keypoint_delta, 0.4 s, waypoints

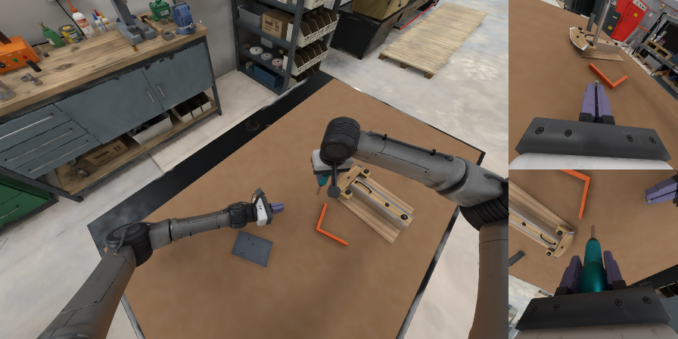R 226 474 260, 17 99 2, -99 17 -1, 34. L 103 660 208, 96 17 22, 26 -20 -95, 2. Base. Head 0 60. Camera 762, 0 87 50, 100 0 0

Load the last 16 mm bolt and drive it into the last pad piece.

R437486456446509501513495501 L440528489503489462512481456 B500500500
